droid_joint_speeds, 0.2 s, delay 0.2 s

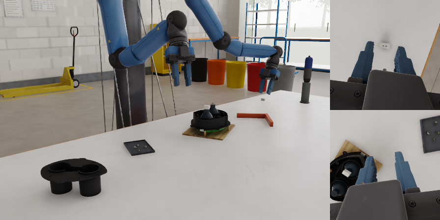R joints -14 2 122 -17 -105 27, 484 -179 206, 35 -19 -92, -35 -93 6, 32. L joints 62 27 57 14 -105 -145, 331 570 49, 4 -42 -91, -100 -10 0, 36. Torso joints 725. Base. Camera 1272 -910 389, -75 62 -25, 64 77 -1

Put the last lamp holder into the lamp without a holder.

[0.00, 0.00, 0.00, 0.00, 0.00, 0.00, 0.66, -0.01, 0.03, -0.22, 0.01, 0.19, 0.00, 0.62, 0.000, 0.000, 0.000, 0.00]
